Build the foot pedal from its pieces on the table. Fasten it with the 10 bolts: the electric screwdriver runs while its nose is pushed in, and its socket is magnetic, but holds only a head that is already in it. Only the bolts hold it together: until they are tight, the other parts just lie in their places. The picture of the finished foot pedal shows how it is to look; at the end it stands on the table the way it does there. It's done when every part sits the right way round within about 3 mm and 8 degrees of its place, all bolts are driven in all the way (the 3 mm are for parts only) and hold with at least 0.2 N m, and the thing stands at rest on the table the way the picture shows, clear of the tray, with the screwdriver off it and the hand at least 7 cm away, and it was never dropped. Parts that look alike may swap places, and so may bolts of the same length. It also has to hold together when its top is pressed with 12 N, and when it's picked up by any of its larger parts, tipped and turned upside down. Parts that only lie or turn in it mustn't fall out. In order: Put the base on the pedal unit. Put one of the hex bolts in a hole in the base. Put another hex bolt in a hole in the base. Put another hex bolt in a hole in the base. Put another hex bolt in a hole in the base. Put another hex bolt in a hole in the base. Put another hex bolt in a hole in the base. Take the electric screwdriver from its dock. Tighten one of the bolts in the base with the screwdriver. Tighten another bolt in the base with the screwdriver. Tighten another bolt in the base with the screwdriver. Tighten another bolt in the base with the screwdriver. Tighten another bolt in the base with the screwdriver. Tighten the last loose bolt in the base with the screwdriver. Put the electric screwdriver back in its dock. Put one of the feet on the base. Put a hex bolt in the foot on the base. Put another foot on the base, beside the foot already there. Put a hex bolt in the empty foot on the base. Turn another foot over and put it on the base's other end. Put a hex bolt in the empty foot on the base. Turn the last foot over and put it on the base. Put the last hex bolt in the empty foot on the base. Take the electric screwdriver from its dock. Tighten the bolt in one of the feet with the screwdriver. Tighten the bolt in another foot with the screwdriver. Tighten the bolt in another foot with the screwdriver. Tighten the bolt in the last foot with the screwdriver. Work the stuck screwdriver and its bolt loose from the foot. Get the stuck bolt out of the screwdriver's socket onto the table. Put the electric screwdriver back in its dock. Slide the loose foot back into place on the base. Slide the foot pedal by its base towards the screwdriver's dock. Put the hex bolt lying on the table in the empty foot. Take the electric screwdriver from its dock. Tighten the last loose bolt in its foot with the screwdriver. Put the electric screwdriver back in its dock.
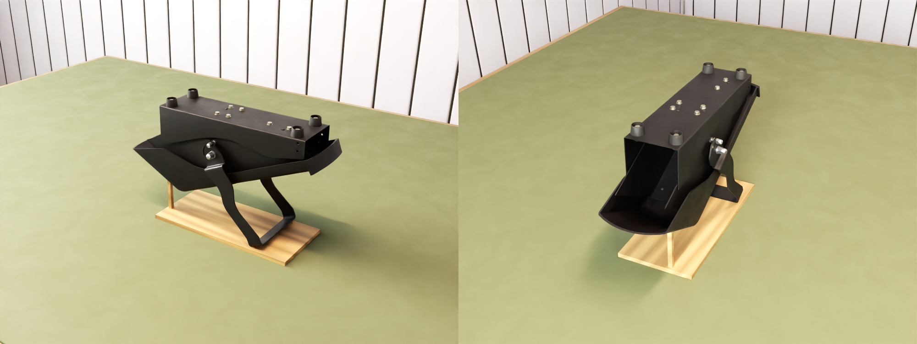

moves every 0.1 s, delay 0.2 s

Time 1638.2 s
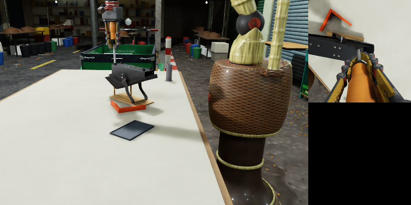C518 R452532570502600504411500546025e546419569

hold
hold
hold
hold
